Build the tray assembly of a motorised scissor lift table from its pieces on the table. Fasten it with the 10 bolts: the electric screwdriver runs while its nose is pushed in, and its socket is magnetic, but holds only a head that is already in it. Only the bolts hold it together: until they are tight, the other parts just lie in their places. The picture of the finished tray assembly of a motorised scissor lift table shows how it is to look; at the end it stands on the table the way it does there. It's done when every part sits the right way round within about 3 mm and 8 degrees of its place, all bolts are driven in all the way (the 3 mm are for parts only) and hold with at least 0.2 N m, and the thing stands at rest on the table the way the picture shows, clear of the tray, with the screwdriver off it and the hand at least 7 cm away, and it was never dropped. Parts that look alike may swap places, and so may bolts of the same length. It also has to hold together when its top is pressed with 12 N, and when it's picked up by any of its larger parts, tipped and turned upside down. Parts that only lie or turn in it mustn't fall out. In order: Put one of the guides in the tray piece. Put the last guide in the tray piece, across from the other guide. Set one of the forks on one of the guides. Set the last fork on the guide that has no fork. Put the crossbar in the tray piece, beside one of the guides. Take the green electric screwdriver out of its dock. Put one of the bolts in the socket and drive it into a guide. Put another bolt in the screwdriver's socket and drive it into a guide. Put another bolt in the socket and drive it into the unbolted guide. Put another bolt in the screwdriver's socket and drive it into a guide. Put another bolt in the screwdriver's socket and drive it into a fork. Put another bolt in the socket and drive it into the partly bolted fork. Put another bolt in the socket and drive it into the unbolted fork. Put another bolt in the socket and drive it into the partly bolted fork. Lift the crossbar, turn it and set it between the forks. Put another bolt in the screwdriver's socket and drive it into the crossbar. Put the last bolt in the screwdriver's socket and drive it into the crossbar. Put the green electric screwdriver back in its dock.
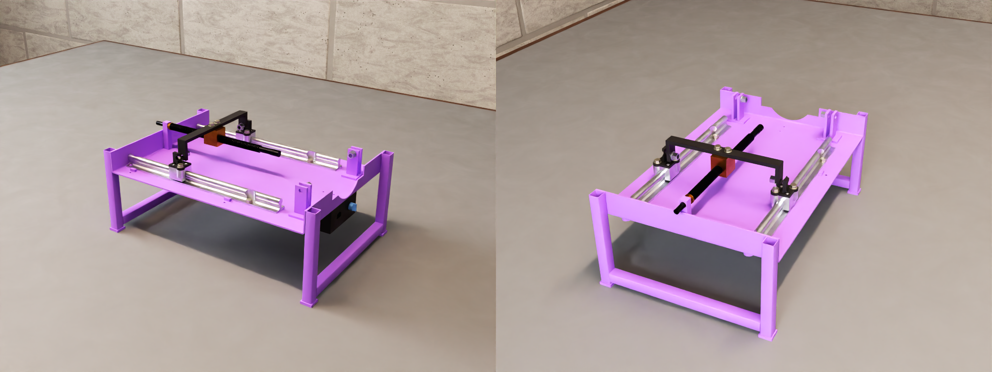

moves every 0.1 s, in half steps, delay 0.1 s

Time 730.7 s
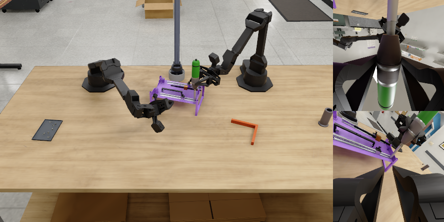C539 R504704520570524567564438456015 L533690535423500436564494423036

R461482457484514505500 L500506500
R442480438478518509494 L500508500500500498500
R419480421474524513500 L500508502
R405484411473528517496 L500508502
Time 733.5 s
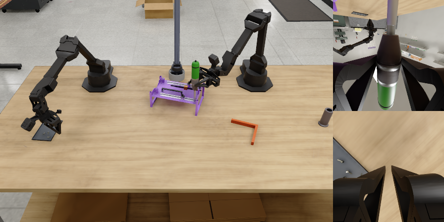C539 R371726488521598501574485435010 L533692535423500436563494423036

R379466540493506528500
R397474538493504524500 L502516502
R425502529497504518500
R451528520498502514500
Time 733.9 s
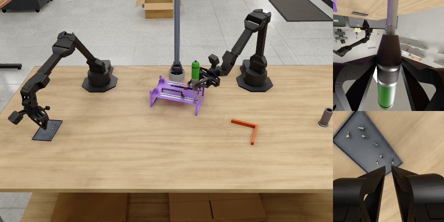C539 R351727496507600501574496432010 L533692535423500436564494423036

R474538509 L502516502
R488538502
R496528500
R496512498
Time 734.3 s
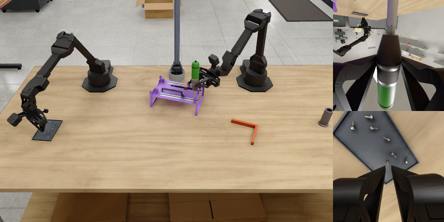C539 R348734498504600501573498432010 L533692535423500436564494423036

R496494496496500502500 L500516502
R496484492
R496480492494500502500
hold
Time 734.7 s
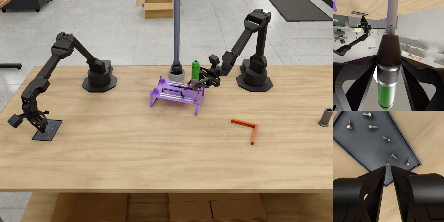C539 R348735498504600501573498432010 L533692535423500436564494423036

L500516502
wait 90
R496488494496498502500 L504478504496500504500
R498500496498496500500 L508418506489500516500
R498512498 L508396508485500521500
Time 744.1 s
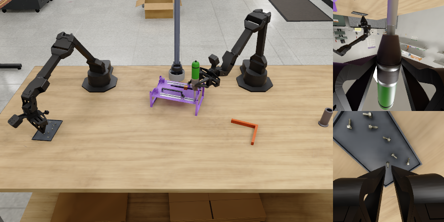C539 R348735498504600501574498432010 L533692535423499436564494423036

R498518498 L508404506
R498516498498498500500 L504426504488500514500
L500454500492500508500
L498464500
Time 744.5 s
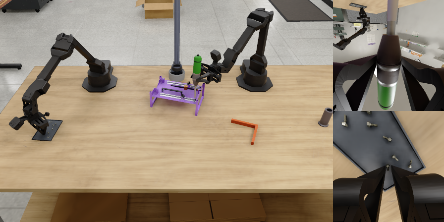C539 R348738498504600501575498434010 L534685535423494436564494423036

hold
hold
L498464500
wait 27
R498494496
R498490496498500502490
R500488496
hold
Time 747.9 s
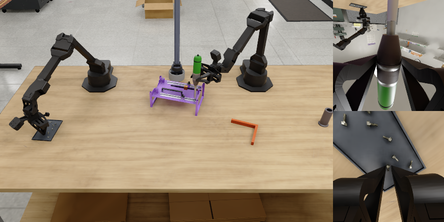C539 R349738498504600501575498434003 L534685535423494436564494423036

R494488498
hold
hold
hold
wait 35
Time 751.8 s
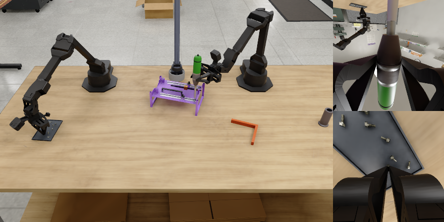C539 R349738497504600501575498434002 L534685535423494436564494423036

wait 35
R494484496 L498462500
R494462492494500502500 L496444504492502508500
R498436488 L490426510492504510500
R504408488492494504500 L473408529492510510500
R516386487492488508500 L452398552492516512500
R540378493494474514500 L431400578494524510500
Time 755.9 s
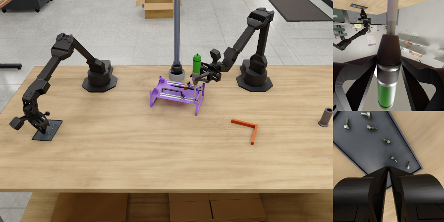C539 R349736498504600503575499434002 L533683536422495437563494423036

R564382500499460518500 L417402597494528510500
R588384507503444524500 L418400609496530510500
R603384518507434530500 L422398615496530512500
R607382526507430534500 L430396616496530512500
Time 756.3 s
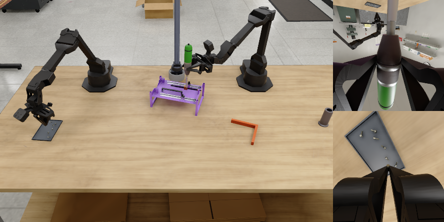C539 R357722498496600505586506449002 L521676549414497449552495414036

R605382532507428536500 L438398616496530512500
R603382536507426536500 L450400610498526512500
R601386539505422538500 L461402597498522512500
R603392540503418542500 L473410577498518512500
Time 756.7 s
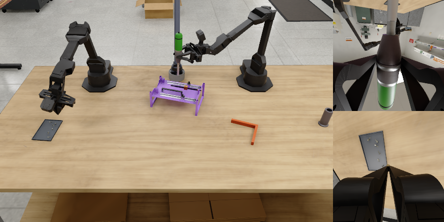C539 R376706504474596507596526494002 L509669570406498465535496406036

R607398538502414544500 L484416555496512512500
R609406536502412544500 L495426532496508514500
R609414534500410544500 L501434516
R607422532498410544500 L504444506496502512500
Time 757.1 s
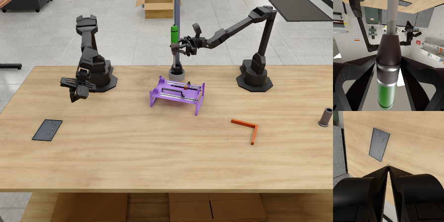C539 R394694509453588492579546540002 L505666578404499472528497404036

R607428530495410542500 L504452500
R609434526493410542500 L504454500
R611438526491410542500 L504454498
R613440532489410542500 L504454498496498512500
